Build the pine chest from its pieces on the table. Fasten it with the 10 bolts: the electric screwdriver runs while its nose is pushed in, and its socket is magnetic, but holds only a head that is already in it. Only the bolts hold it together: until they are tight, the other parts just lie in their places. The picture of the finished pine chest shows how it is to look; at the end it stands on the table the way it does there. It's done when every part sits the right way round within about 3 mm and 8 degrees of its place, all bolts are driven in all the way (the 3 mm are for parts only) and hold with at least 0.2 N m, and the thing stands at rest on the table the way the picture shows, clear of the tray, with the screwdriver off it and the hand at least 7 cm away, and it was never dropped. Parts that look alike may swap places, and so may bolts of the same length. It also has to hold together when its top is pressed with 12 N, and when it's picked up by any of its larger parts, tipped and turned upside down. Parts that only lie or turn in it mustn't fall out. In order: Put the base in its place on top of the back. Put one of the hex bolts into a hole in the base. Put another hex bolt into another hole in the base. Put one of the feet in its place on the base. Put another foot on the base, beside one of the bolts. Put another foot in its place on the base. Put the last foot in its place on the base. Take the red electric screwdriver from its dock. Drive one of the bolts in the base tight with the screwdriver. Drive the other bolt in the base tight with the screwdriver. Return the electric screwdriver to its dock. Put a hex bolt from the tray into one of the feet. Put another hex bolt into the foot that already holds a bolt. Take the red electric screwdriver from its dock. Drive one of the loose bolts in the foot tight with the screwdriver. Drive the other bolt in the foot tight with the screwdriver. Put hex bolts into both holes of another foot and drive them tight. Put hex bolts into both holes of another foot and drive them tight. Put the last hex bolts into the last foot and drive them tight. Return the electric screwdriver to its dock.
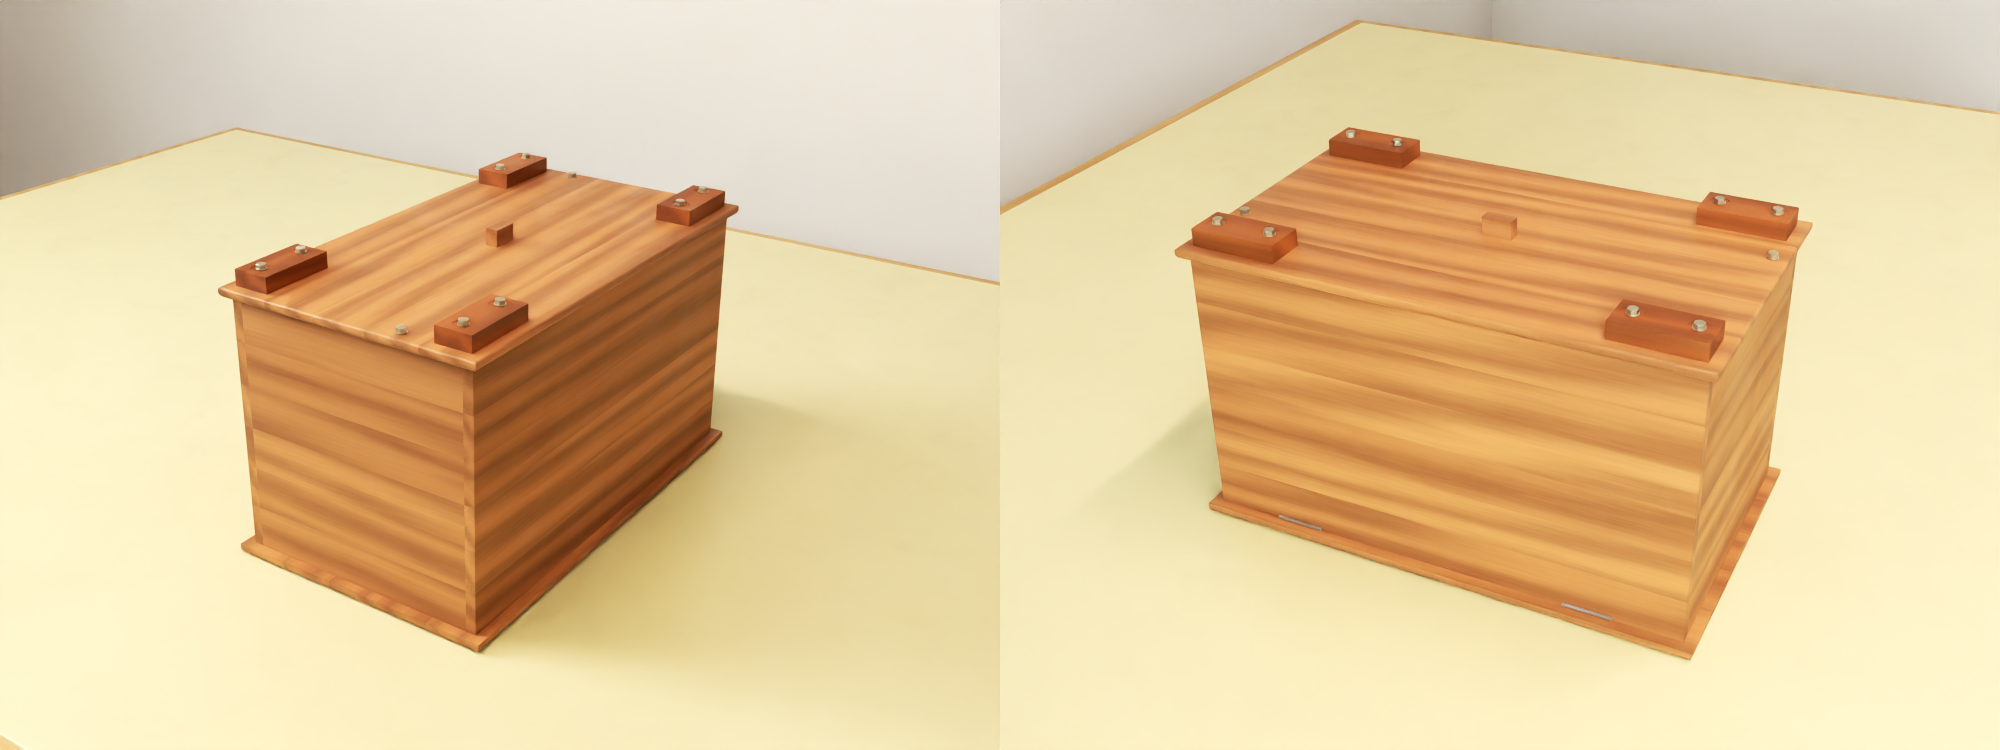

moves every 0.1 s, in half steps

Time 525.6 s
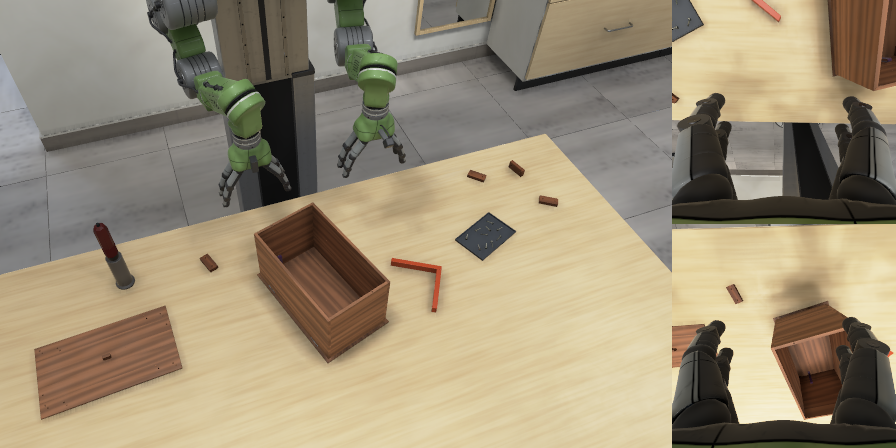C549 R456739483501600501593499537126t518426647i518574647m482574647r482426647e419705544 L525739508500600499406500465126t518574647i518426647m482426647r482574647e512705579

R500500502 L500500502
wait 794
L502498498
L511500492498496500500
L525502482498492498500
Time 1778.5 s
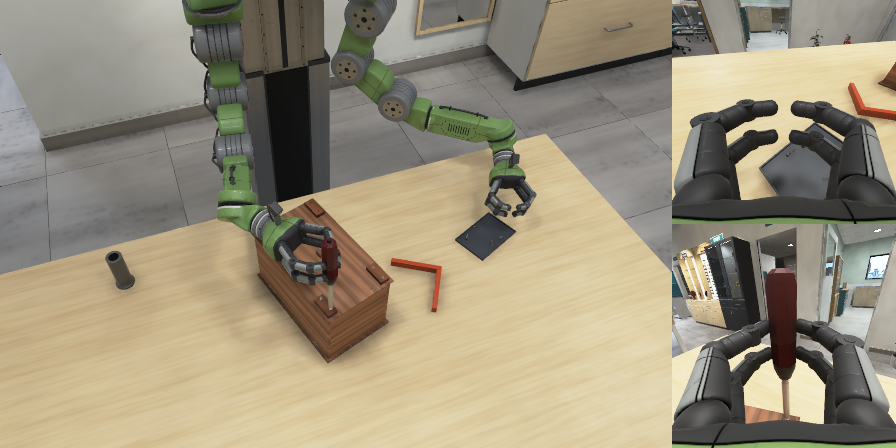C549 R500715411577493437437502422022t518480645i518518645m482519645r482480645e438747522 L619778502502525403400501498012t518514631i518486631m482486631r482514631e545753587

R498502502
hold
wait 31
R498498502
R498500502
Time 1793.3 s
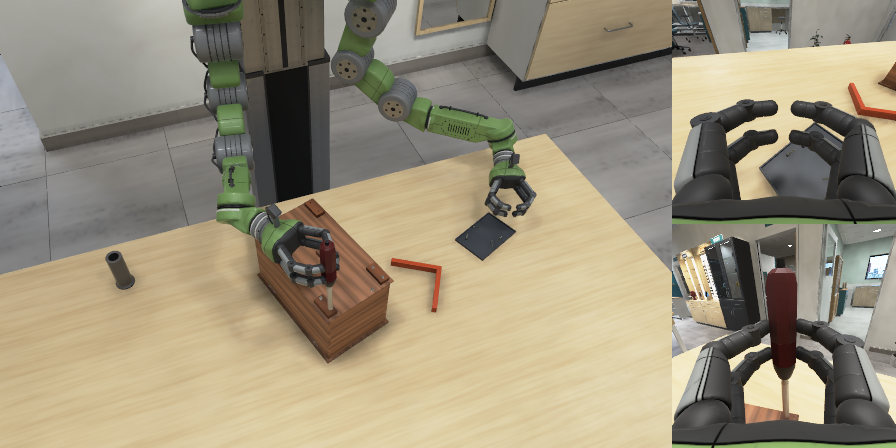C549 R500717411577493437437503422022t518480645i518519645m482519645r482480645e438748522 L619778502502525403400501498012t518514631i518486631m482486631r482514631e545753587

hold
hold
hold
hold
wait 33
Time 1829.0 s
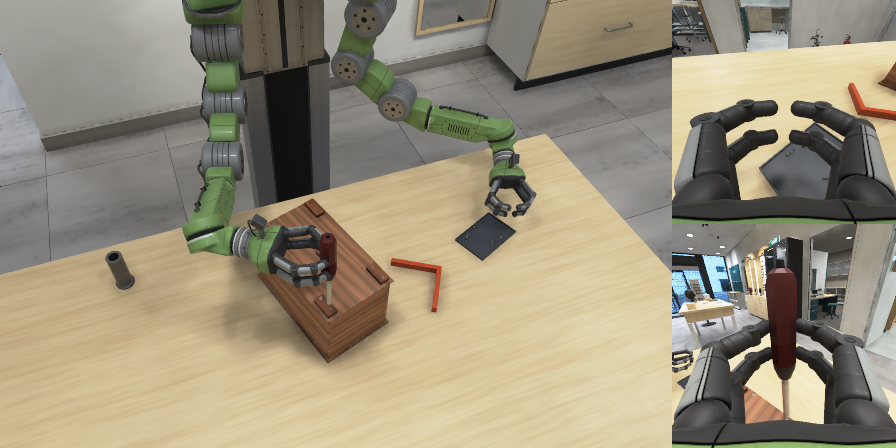C549 R500712410596493471471502404022t518480645i518518645m482519645r482480645e435737503 L619778502502525403400501498012t518514631i518486631m482486631r482514631e545753587

R504506501
R504510501
R502510502
R499510504
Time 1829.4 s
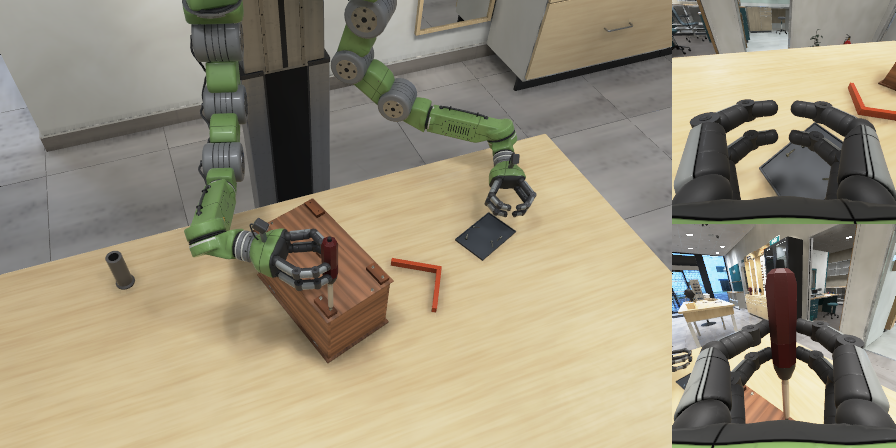C549 R500714410596493471471502404022t518480645i518518645m482519645r482480645e435738503 L619778502502525403400501498012t518514631i518486631m482486631r482514631e545753587

R497510504
R498506502
hold
R500498502
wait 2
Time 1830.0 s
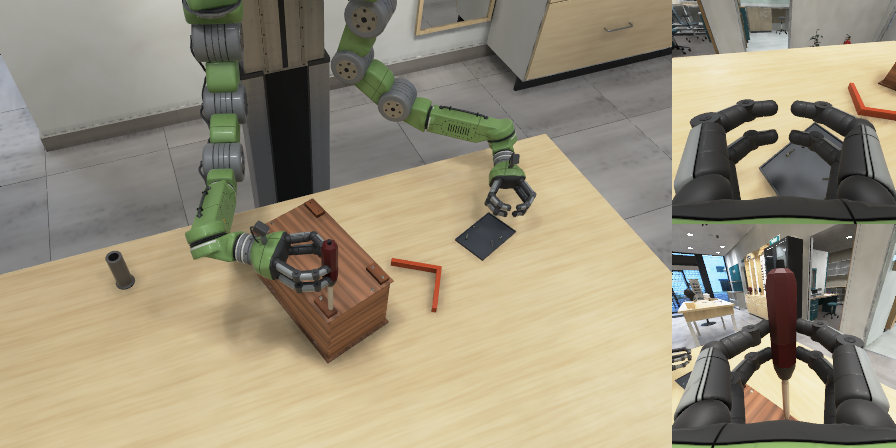C549 R500716410596493471471502404022t518480645i518518645m482519645r482480645e435738504 L619778502502525403400501498012t518514631i518486631m482486631r482514631e545753587

Re501508496
Le502500498
hold
L500496502
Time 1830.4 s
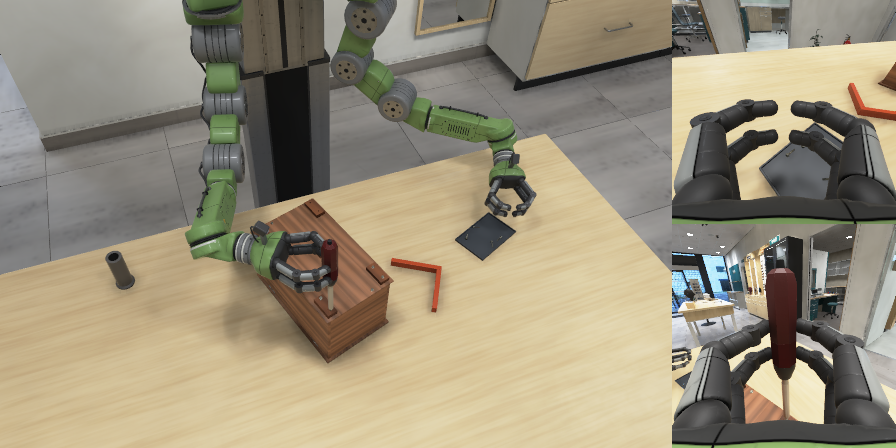C549 R500716410596493471471502404022t518480645i518518645m482519645r482480645e435739503 L619778502502525403400501498012t518514631i518486631m482486631r482514631e545753587

hold
hold
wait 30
R497500504
R497502504
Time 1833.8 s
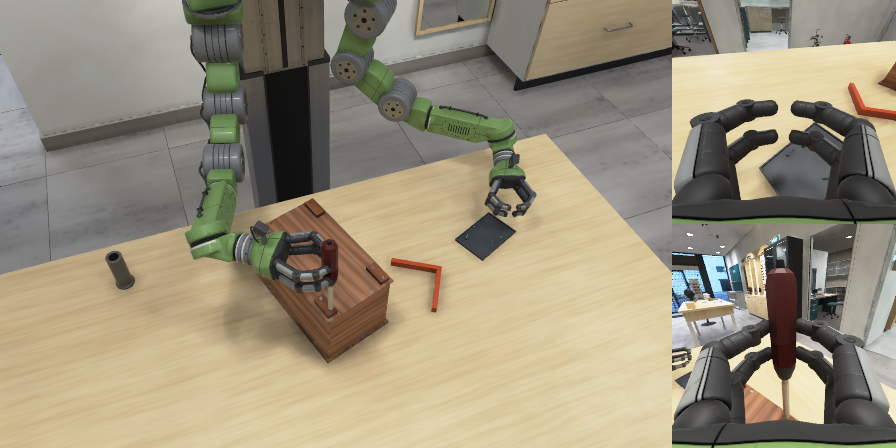C549 R500716410596493471471502404022t518480645i518518645m482519645r482480645e435739504 L619778502502525403400501498012t518514631i518486631m482486631r482514631e545753587

hold
R498500502
hold
hold
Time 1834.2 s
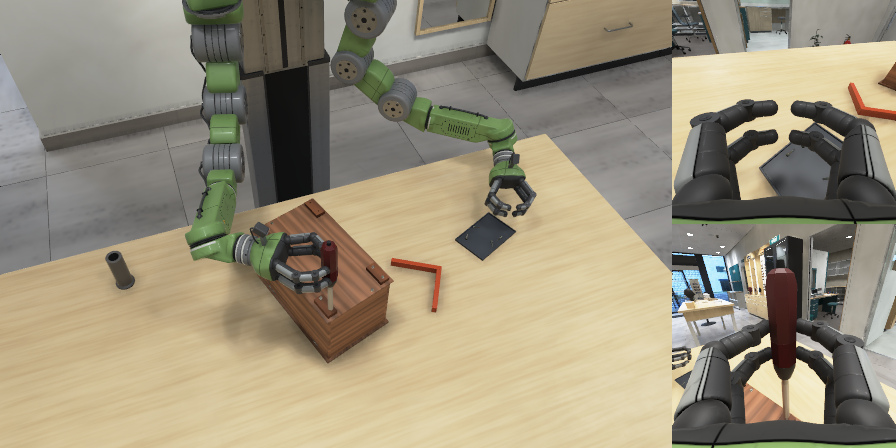C549 R500717410596493471471502404022t518480645i518518645m482519645r482480645e435739504 L619778502502525403400501498012t518514631i518486631m482486631r482514631e545753587

hold
R495496503
hold
R498498502
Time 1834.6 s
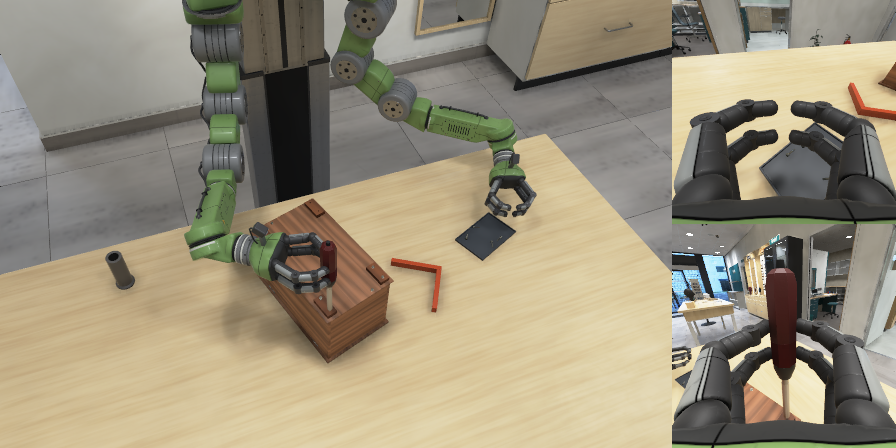C549 R500717410595493471471502404022t518480645i518518645m482519645r482480645e435739504 L619778502502525403400501498012t518514631i518486631m482486631r482514631e545753587

R500498502
hold
hold
hold
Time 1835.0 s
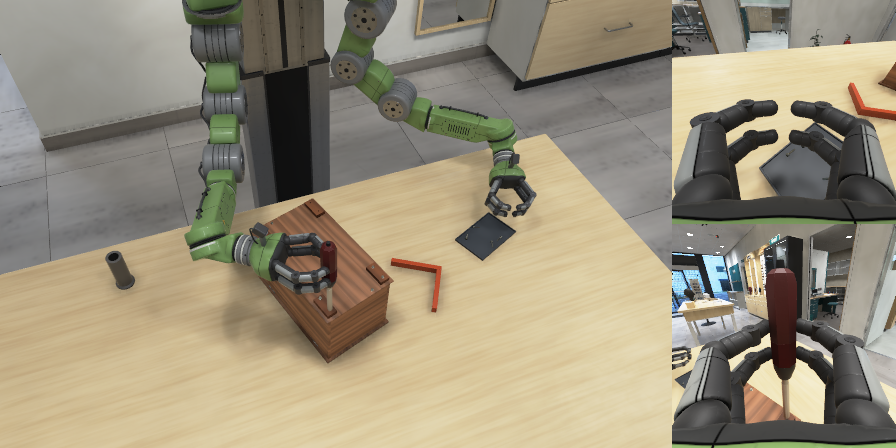C549 R500717410596493471471502404022t518480645i518518645m482519645r482480645e435739504 L619778502502525403400501498012t518514631i518486631m482486631r482514631e545753587

Re501508496
Le502500498
hold
hold
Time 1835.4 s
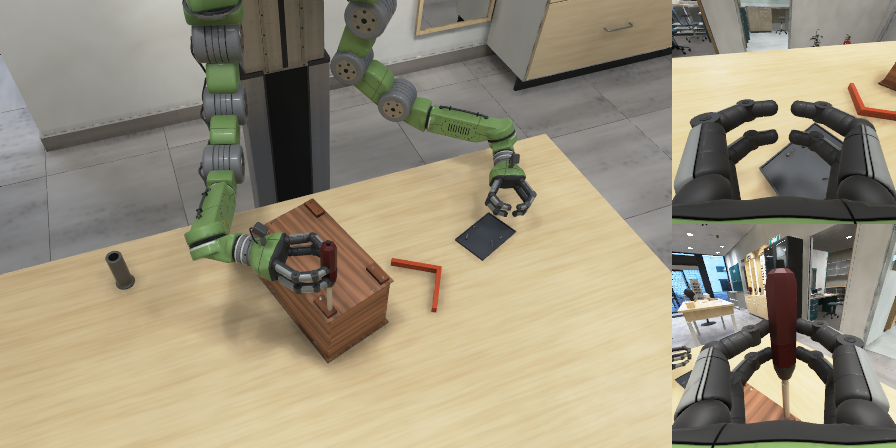C549 R500717410596493471471502404022t518480645i518518645m482519645r482480645e435739504 L619778502502525403400501498012t518514631i518486631m482486631r482514631e545752587

hold
hold
hold
hold
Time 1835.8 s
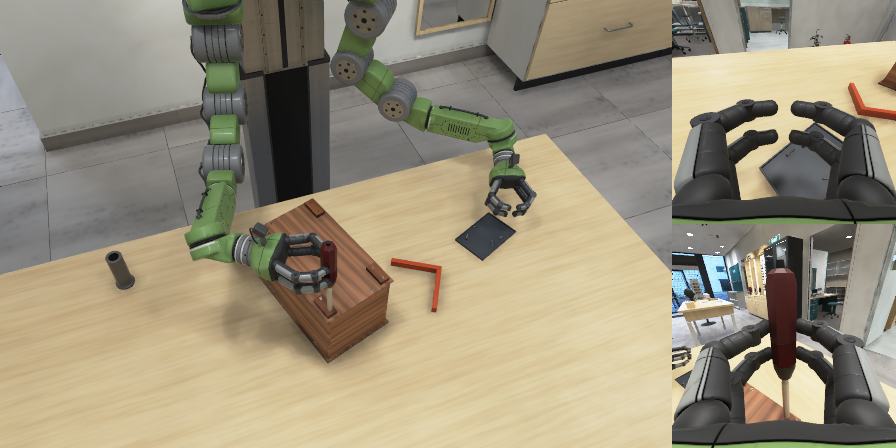C549 R500717410596493471471502404022t518480645i518518645m482519645r482480645e435740504 L619778502502525403400501498012t518514631i518486631m482486631r482514631e545753587

hold
hold
hold
hold
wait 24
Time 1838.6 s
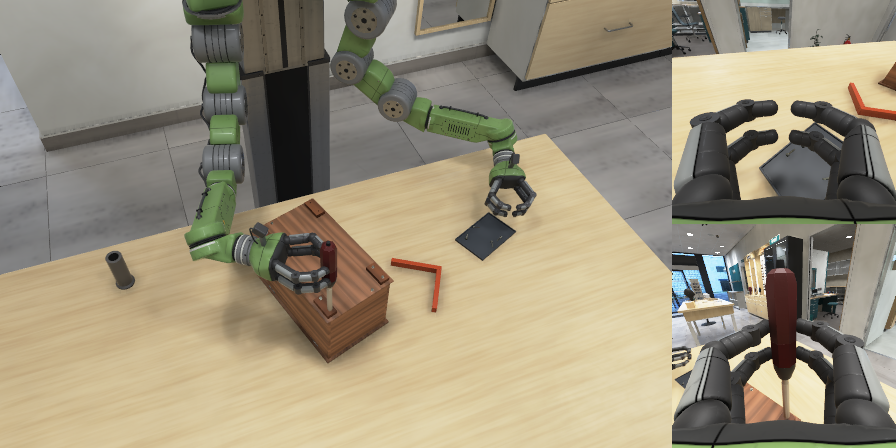C549 R500717410596493471471502404022t518480645i518518645m482519645r482480645e435740504 L619778502502525403400501498012t518514631i518486631m482486631r482514631e545753587

R498502502
R498508502
R500512502
R500516502500500500500
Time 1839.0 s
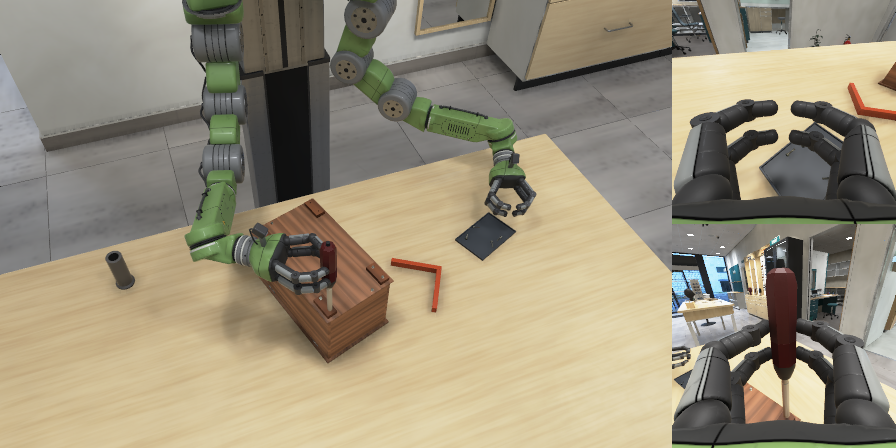C549 R500718410595492471471502404022t518480645i518518645m482519645r482480645e435740504 L619778502502525403400501498012t518514631i518486631m482486631r482514631e545753587

hold
hold
R500512500
R500514502
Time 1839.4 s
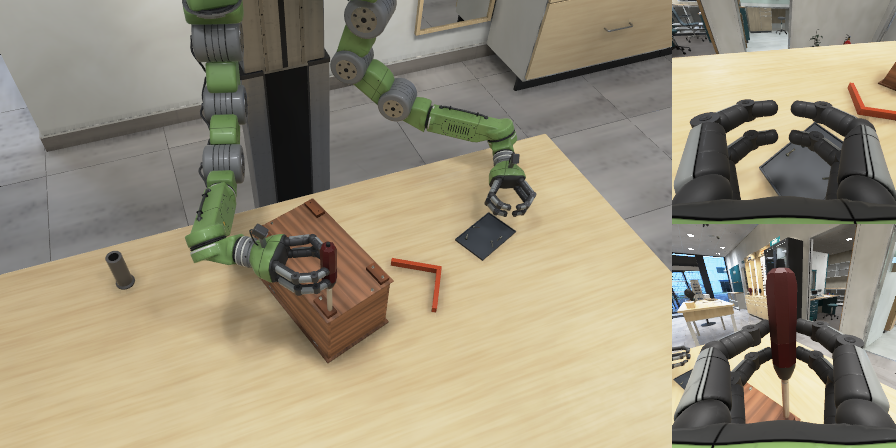C549 R500718410595492471471502404022t518480645i518519645m482519645r482480645e435740504 L619778502502525403400501498012t518514631i518486631m482486631r482514631e545753587

hold
hold
R498512500
R498514500
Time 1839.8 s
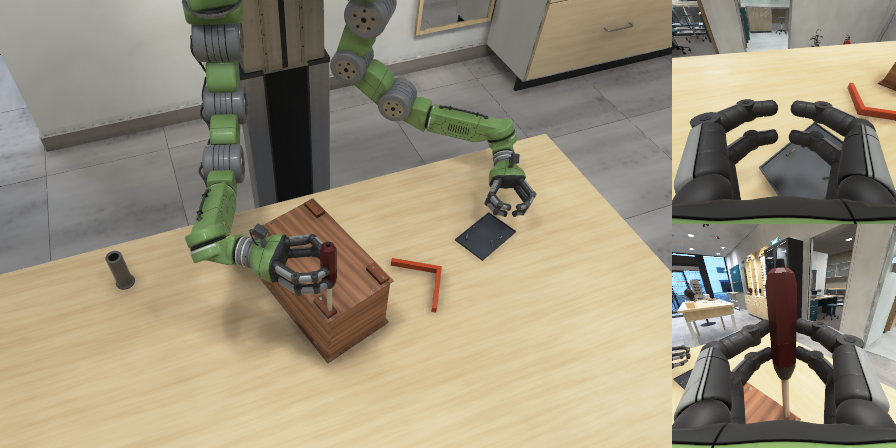C549 R500718410595492471471501404022t518480645i518519645m482519645r482480645e435740504 L619778502502525403400501498012t518514631i518486631m482486631r482514631e545753587

hold
hold
hold
R500514500
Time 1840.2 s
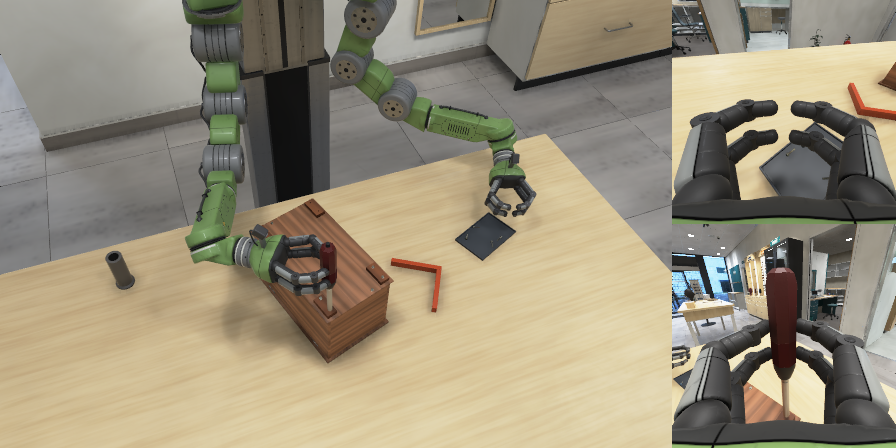C549 R500719410595492471471501404022t518480645i518519645m482519645r482480645e435740504 L619778502502525403400501498012t518514631i518486631m482486631r482514631e545753587

hold
hold
hold
R500514502
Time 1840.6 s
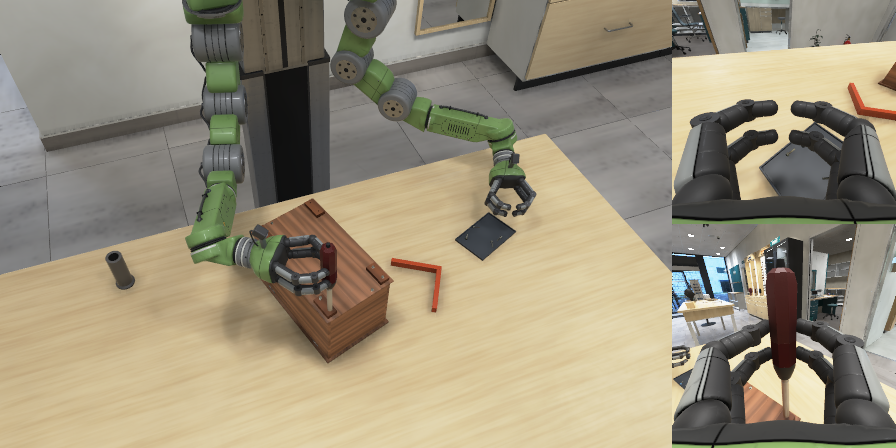C549 R500719410595492471471501404022t518480645i518519645m482519645r482480645e435740504 L619778502502525403400501498012t518514631i518486631m482486631r482514631e545753587

hold
hold
R498514500
hold
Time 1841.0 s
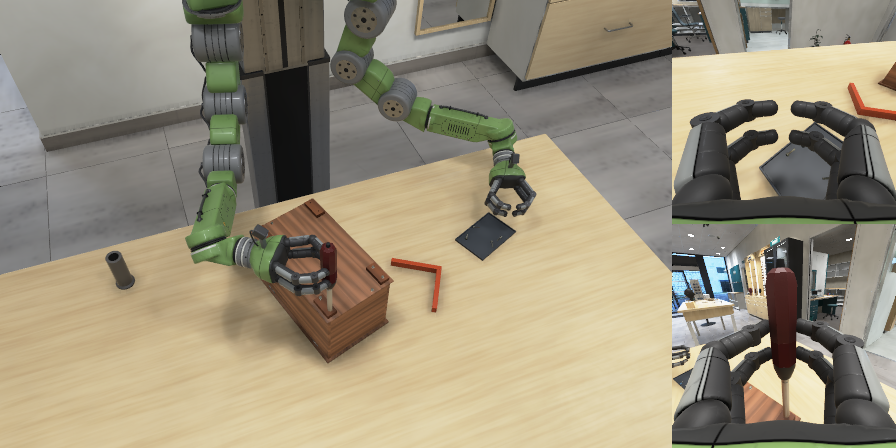C549 R500719410595492471471501404022t518480645i518519645m482519645r482480645e435740504 L619778502502525403400501498012t518514631i518486631m482486631r482514631e545753587

hold
R500516500
hold
R500514502
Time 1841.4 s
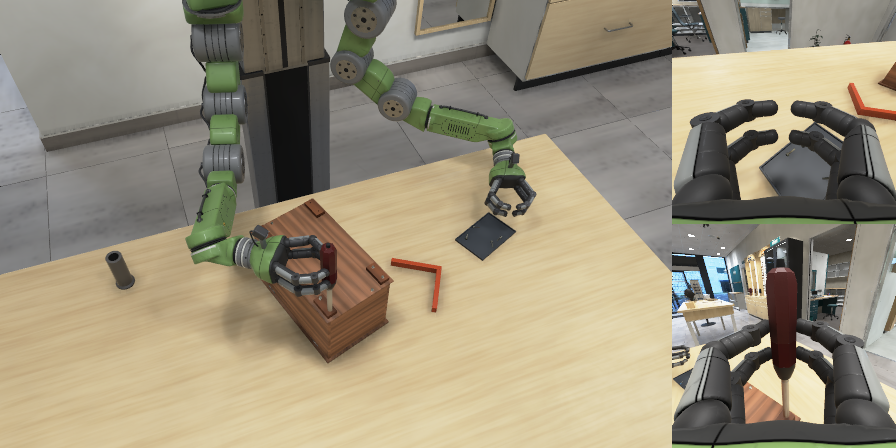C549 R500719410595492471471501404022t518480645i518519645m482519645r482480645e435740504 L619778502502525403400501498012t518514631i518486631m482486631r482514631e545753587

hold
hold
R498514500
hold
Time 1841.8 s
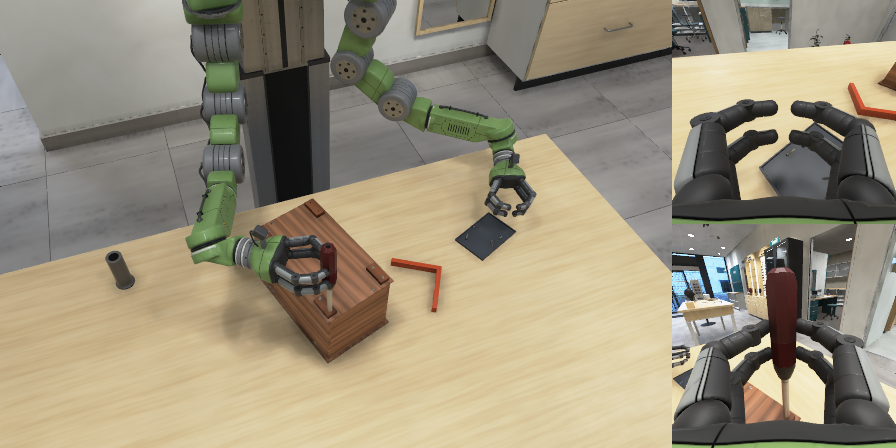C549 R500719410595492471471501404022t518480645i518519645m482519645r482480645e435740504 L619778502502525403400501498012t518514631i518486631m482486631r482514631e545753587

hold
R500514500
hold
R500516502
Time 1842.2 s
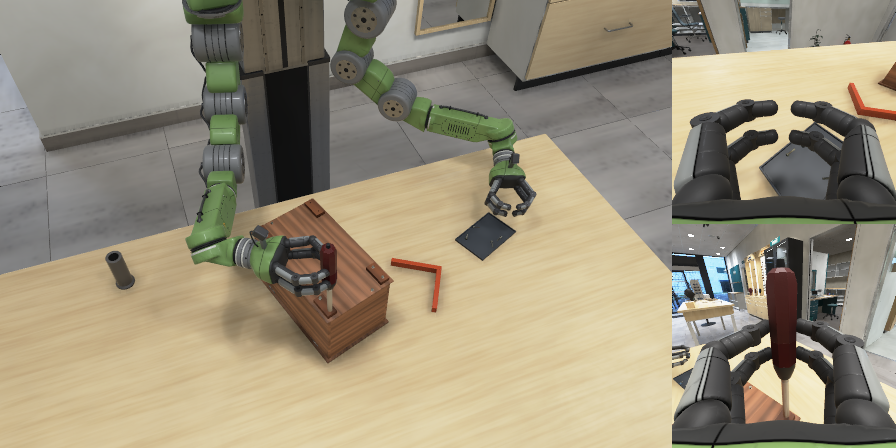C549 R500719410595492471471501404022t518480645i518519645m482519645r482480645e435740504 L619778502502525403400501498012t518514631i518486631m482486631r482514631e545753587

hold
hold
R498514500
hold
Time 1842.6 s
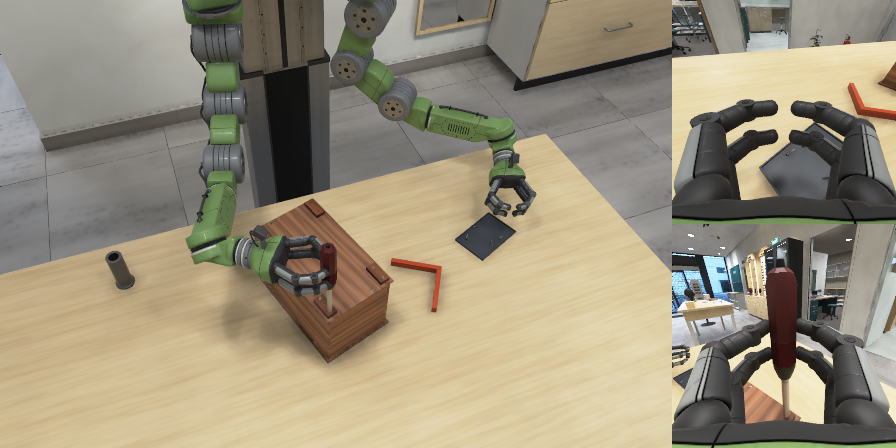C549 R500719410595492471471501404022t518480645i518519645m482519645r482480645e435741504 L619778502502525403400501498012t518514631i518486631m482486631r482514631e545753587

hold
R500514500
hold
hold
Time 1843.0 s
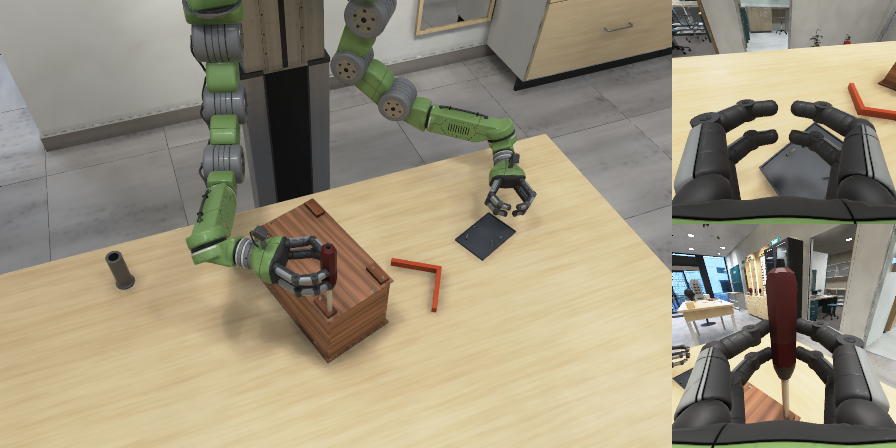C549 R500720410595492471471501404022t518480645i518519645m482519645r482480645e435741504 L619778502502525403400501498012t518514631i518486631m482486631r482514631e545753587

hold
R498516502
hold
hold
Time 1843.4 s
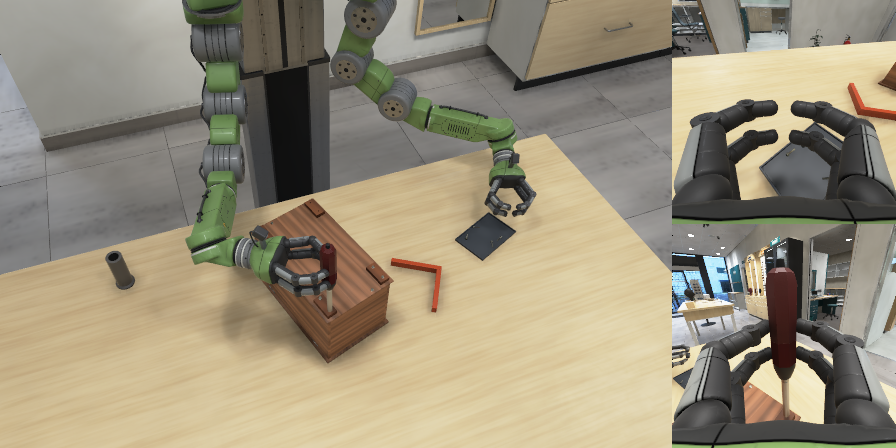C549 R500720410595492471471501404022t518480645i518519645m482519645r482480645e435741504 L619778502502525403400501498012t518514631i518486631m482486631r482514631e545753587

R500514500
hold
hold
R498516500
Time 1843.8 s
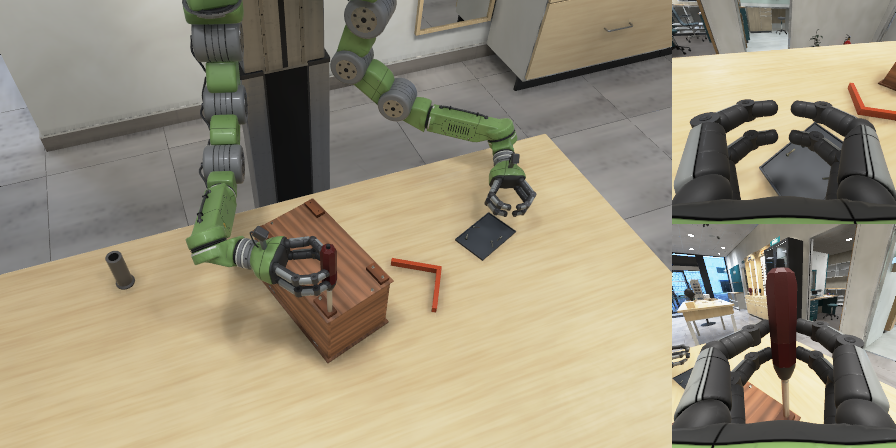C549 R500720410595492471471501404022t518480645i518519645m482519645r482480645e435741504 L619778502502525403400501498012t518514631i518486631m482486631r482514631e545753587

hold
hold
hold
hold
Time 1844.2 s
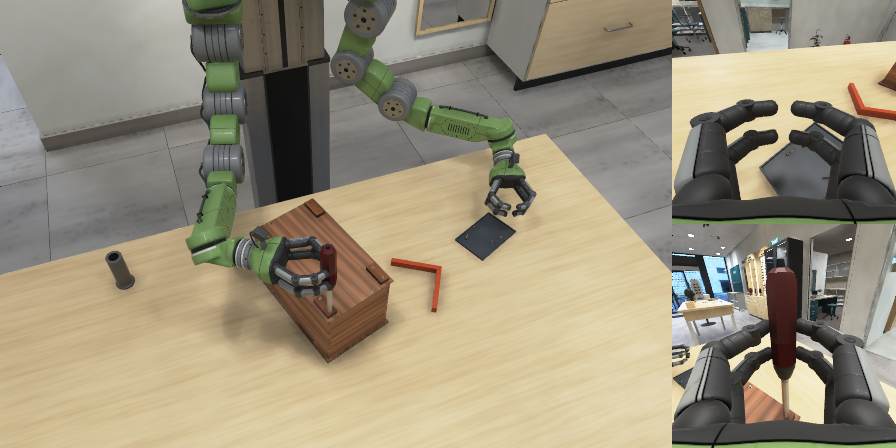C549 R500720410595492471471501404022t518480645i518519645m482519645r482480645e435741504 L619778502502525403400501498012t518514631i518486631m482486631r482514631e545753587

R500514502
hold
R498514500t500521491i501464480m501465481r501533484e500516500
Ri501462478m501463479r501531485 Le500500500
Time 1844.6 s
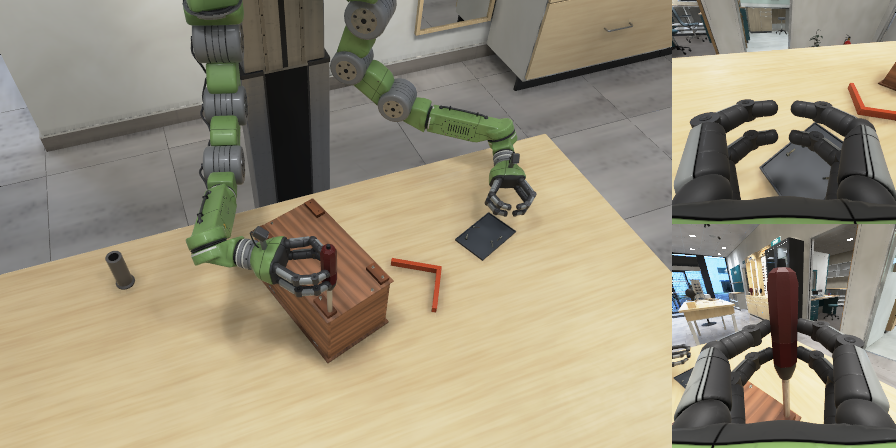C549 R500720411596492472472501404023t519481645i518520646m482520646r482481645e435741504 L619778502502525403400501498012t518514631i518486631m482486631r482514631e545753587

Ri501464480m501464480r501532484e500510502
Rt500522490m501465481r501533483
Rm501466482r501534483
Ri501466481m501466482r501534483
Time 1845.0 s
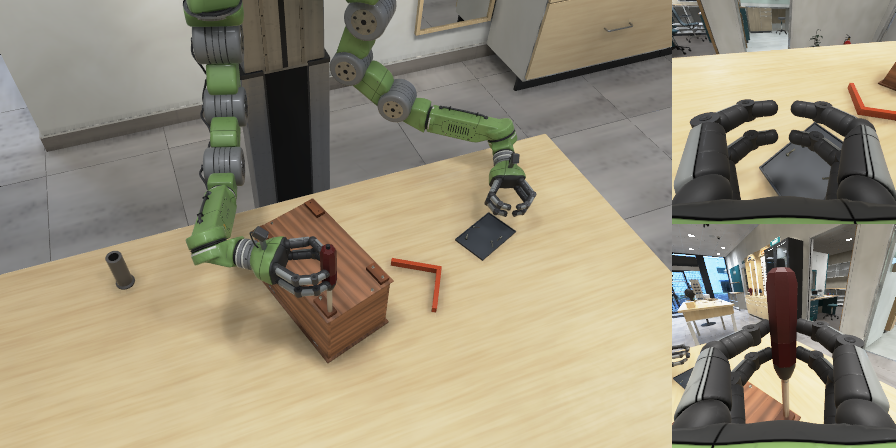C549 R500720410595492471471501404022t519480645i518519645m482519645r482480645e435742504 L619778502502525403400501498012t518514631i518486631m482486631r482514631e545754587

Ri501466481m501466482r501534483
Ri501466481m501466482r501534483
R498516500i501466481m501466482r501534483
Rm501466482r501534483
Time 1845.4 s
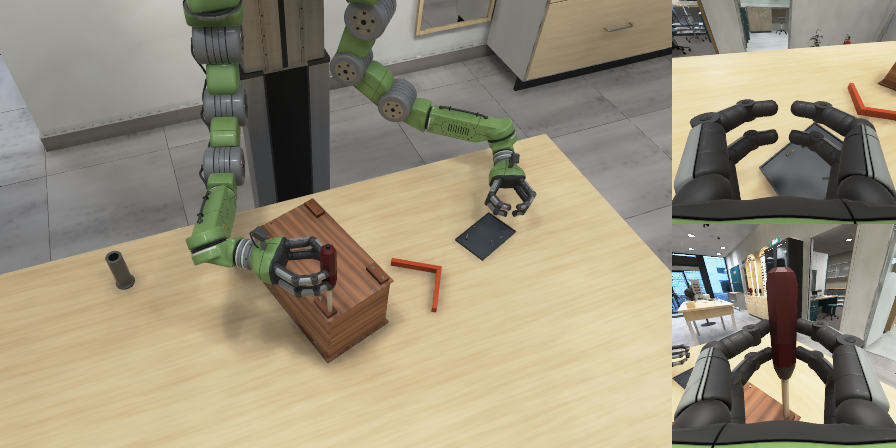C549 R500720410595492471471501404022t519480645i518519645m482519645r482480645e435742504 L619778502502525403400501498012t518514631i518486631m482486631r482514631e545753587

Rm501466482r501534483
Rm501466482r501534483
Rm501466482r501534483
R500514502m501466482r501534483
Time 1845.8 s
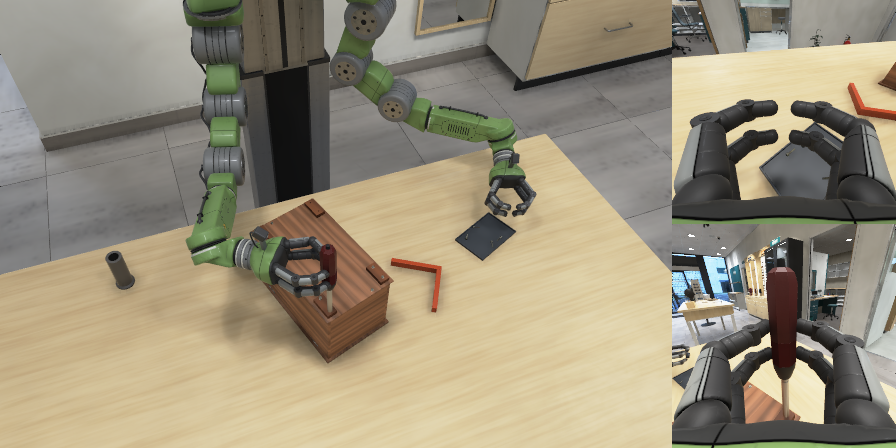C549 R500720410595492471471501404022t519480645i518519645m482519645r482480645e435742504 L619778502502525403400501498012t518514631i518486631m482486631r482514631e545753587

Rt499522490m501466482r501534483
Rm501466482r501534483
Ri501466482m501466482r501534483
Ri501466482m501466482r501534483
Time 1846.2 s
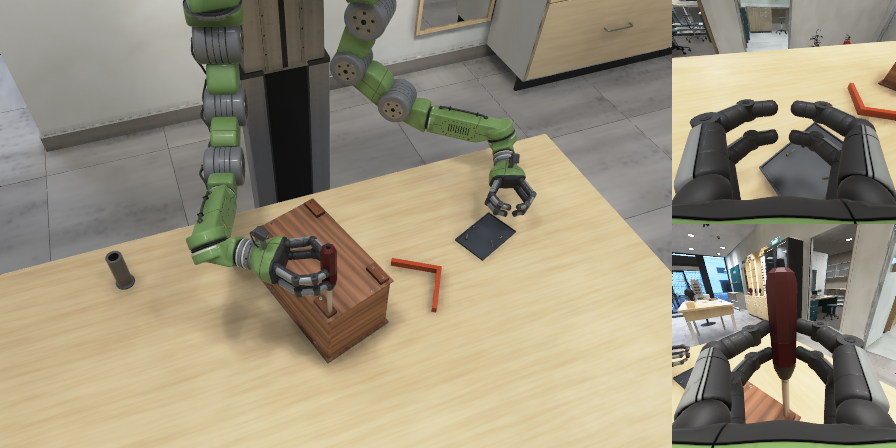C549 R500720411595492471471501404022t518480645i518519645m482519645r482480645e435742504 L619778502502525403400501498012t518514631i518486631m482486631r482514631e545753587

Ri501466482m501466482r501534483
Ri501466482m501466482r501534483
Ri501466482m501466482r501534483
Ri501466482m501466482r501534483
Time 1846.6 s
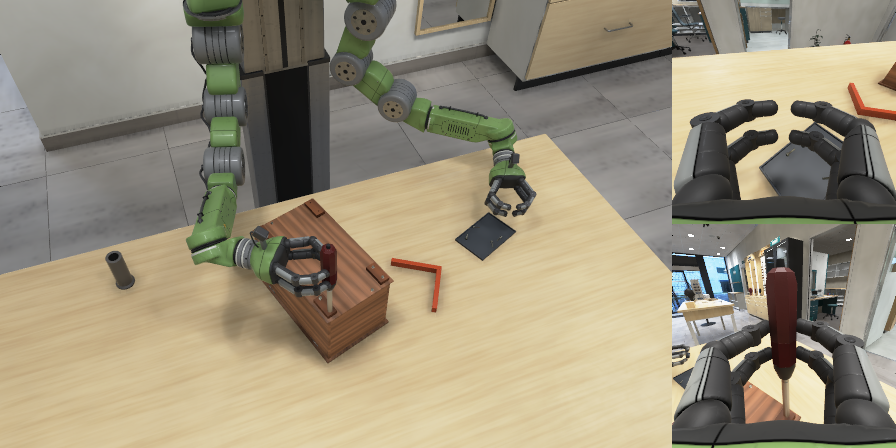C549 R500720411595492471471501404022t518480645i518519645m482519645r482480645e435742504 L619778502502525403400501498012t518514631i518486631m482486631r482514631e545753587

Rm501466482r501534483
R498514500r500534482
R498508500
R498502500
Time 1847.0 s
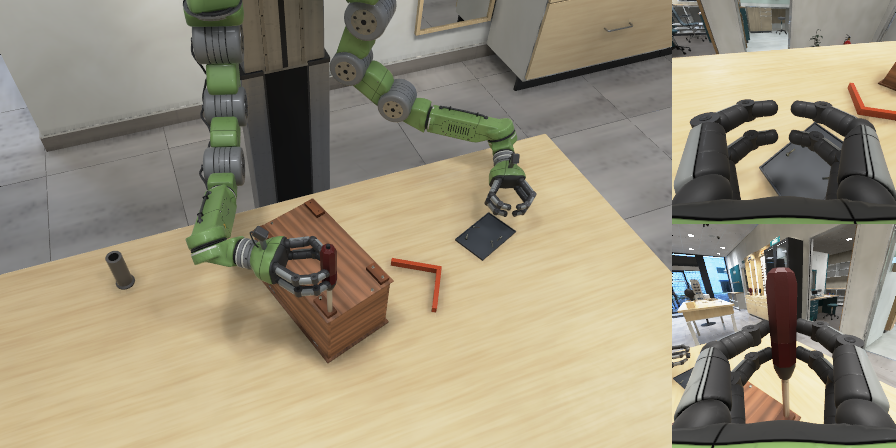C549 R500720410595492471471502404022t518480645i518519645m482519645r482480645e435742504 L619778502502525403400501498012t518514631i518486631m482486631r482514631e545753587

R498498500
R498496502
R500492502
R500490502
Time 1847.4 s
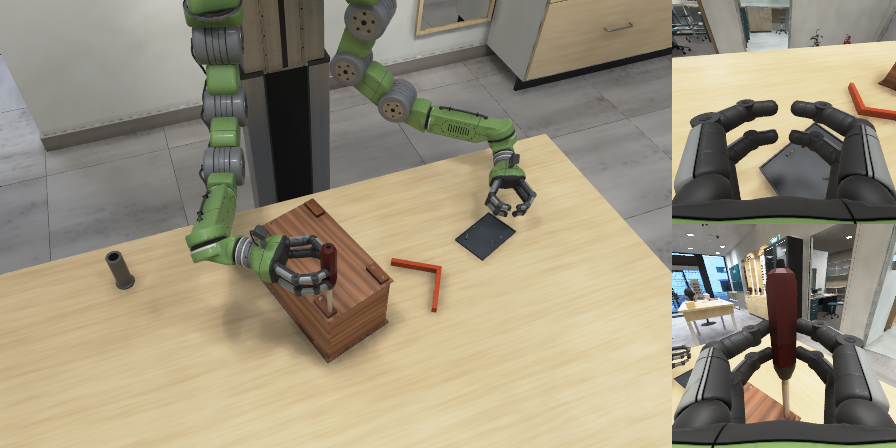C549 R500719410596493471471502404022t518480645i518519645m482519645r482480645e435742504 L619778502502525403400501498012t518514631i518486631m482486631r482514631e545754587

R498484502
R497482504
hold
R499496504
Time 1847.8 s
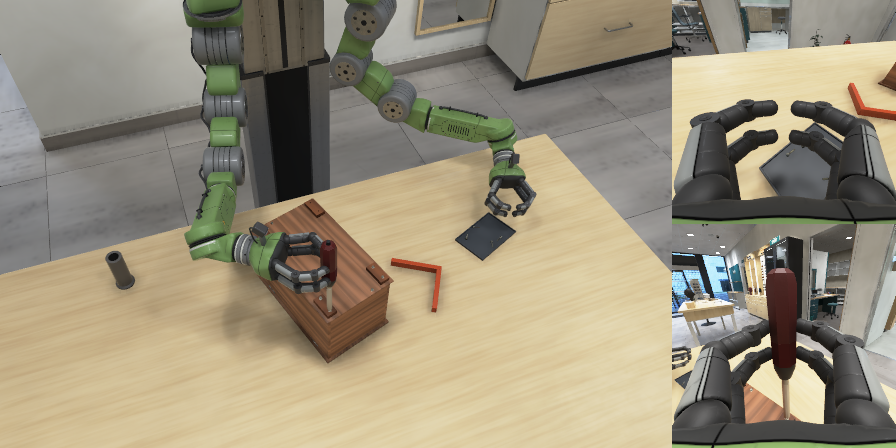C549 R500717410595493471471502404022t518480645i518519645m482519645r482480645e435741503 L619778502502525403400501498012t518514631i518486631m482486631r482514631e545753587

hold
hold
hold
hold
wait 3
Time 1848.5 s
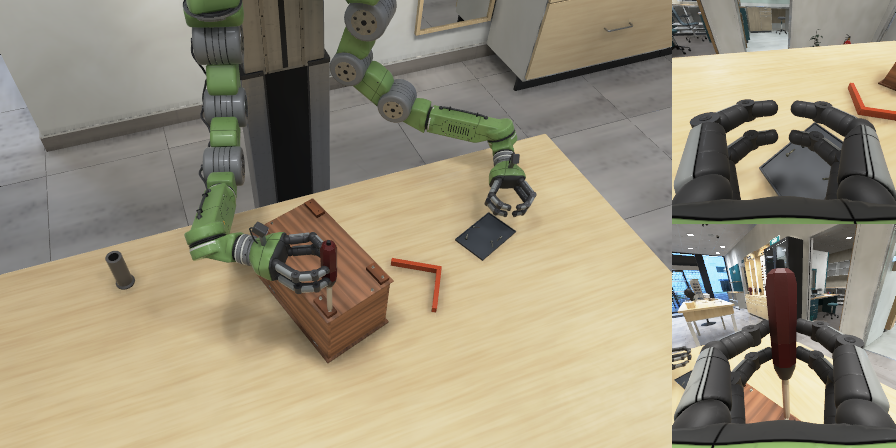C549 R500717410595493471471502404022t518480645i518519645m482519645r482480645e435741503 L619778502502525403400501498012t518514631i518486631m482486631r482514631e545753587

hold
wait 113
R498488502 L500490502
R498472502e501478496 L500474502e502476498
R497454504e500460498 L498456502e502454498
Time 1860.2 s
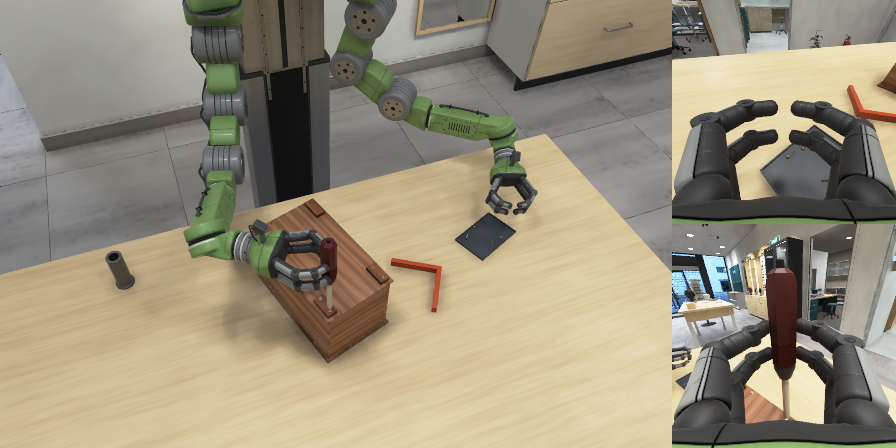C549 R500713410596493471471502404022t518480645i518519645m482519645r482480645e435740503 L619774502502525403400501498012t518514631i518486631m482486631r482514631e545752587

R499444504e500446498 L498446502e502442498
R499446504e500444498 L497446504e502446498
R500450502e500450498 L500452502e502452498
R498464502 L500466502
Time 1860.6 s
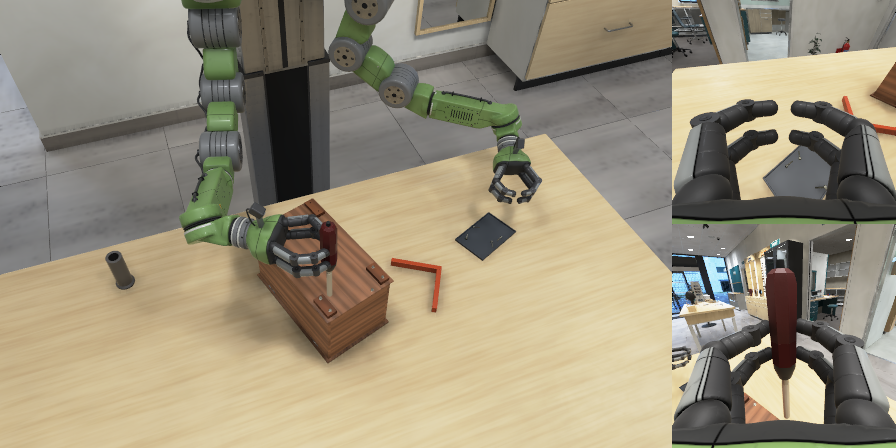C549 R500703410595493471471502404022t518480645i518519645m482519645r482480645e435729503 L619764502502525403400501498012t518514631i518486631m482486631r482514631e545741587

R498482502e500482498 L498482502e502482498
L498494502
hold
hold
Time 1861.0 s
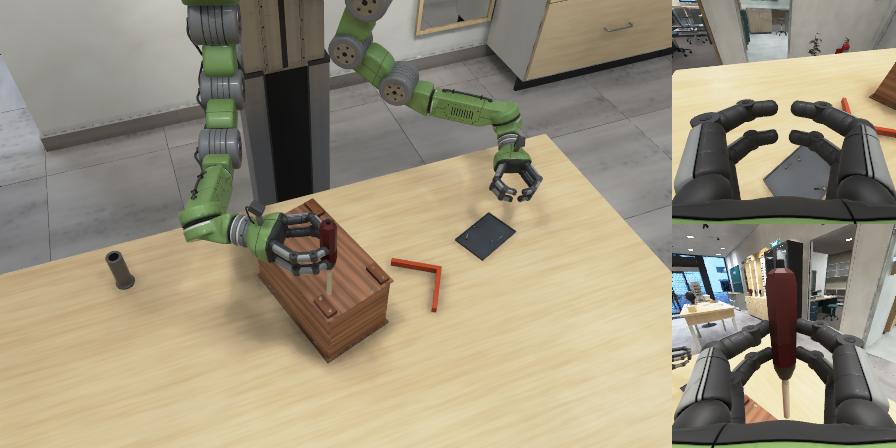C549 R500702410596493471471502404022t518480645i518519645m482519645r482480645e435727503 L619763502502525403400501498012t518514631i518486631m482486631r482514631e545738587

hold
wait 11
R499498506500504500500
R496500510500510500500
R491506517500518500500
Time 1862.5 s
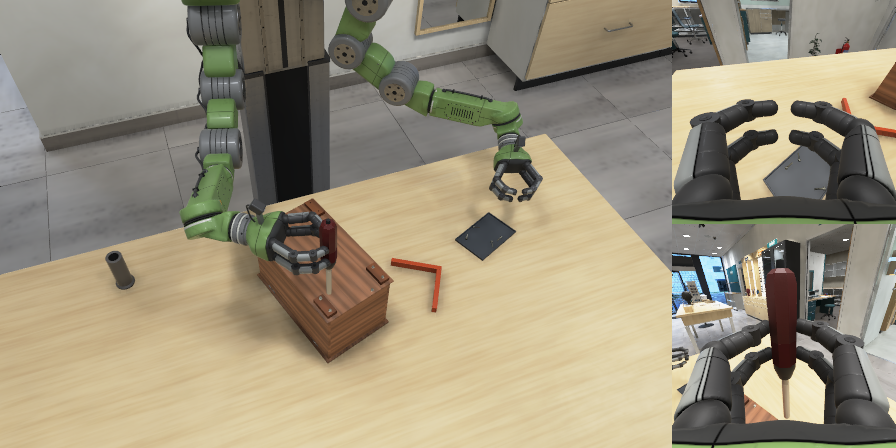C549 R500702410595493469469502405022t518480645i518519645m482519645r482480645e435728505 L619763502502525403400501498012t518514631i518486631m482486631r482514631e545738587

R488514524500524500500
R485522530500532498500
R483526532498536498500
R486528526498532500500
